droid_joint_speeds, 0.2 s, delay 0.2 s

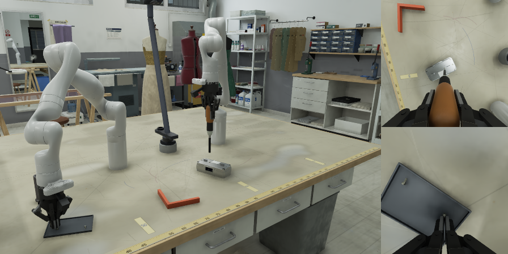R joints -51 51 -12 85 15 47 46, 441 -712 28, -3 0 -100, 23 -97 0, 2. L joints 56 20 13 87 -4 74 -124, 365 7 287, 1 1 -100, -99 14 -1, 36. Camera 1424 -866 599, -78 56 -27, 58 81 0

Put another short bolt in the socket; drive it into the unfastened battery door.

[0.00, -0.04, -0.01, -0.01, -0.01, 0.05, 0.00, 1.00, 0.00, 0.00, 0.00, 0.00, 0.00, 0.00, 0.00, 0.77]
